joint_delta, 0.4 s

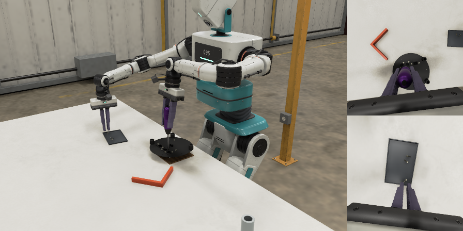R joints 61 42 -65 70 -111 87 -57, 549 -328 30, 0 0 -100, 99 -15 0, 10. L joints 94 28 -94 116 -97 87 -89, 411 75 168, 17 1 -99, 5 -100 0, 33. Torso joints 354. Base. Camera 1081 1237 751, -48 -79 -38, -85 52 -2

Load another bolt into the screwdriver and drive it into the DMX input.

R500499500499500500499500 L495500496499494496500490 B500500500
